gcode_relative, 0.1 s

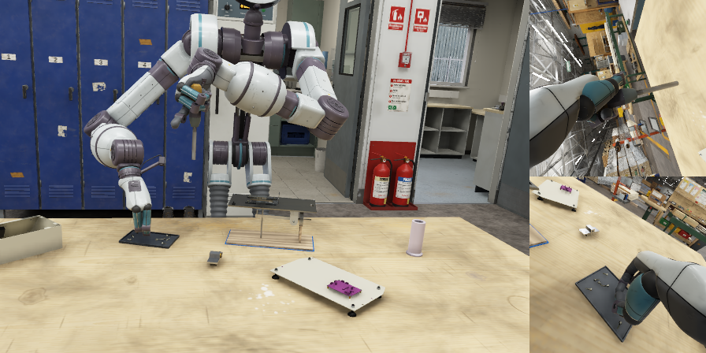R 634 -375 18, -2 13 -99, 100 8 -1, 0, tips 24 49 133, 28 65 135, 9 56 78. L 790 -208 398, 77 49 -41, -55 83 -5, 0, tips 85 -118 98, 31 -41 87, 8 -44 69. Base. Camera 1966 -313 532, -95 20 -24, 19 98 6

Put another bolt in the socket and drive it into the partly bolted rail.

T1 G91 G1 X-1.5 Y0.5 Z0.2 A0.0 B0.3 C-7.2 S0.5
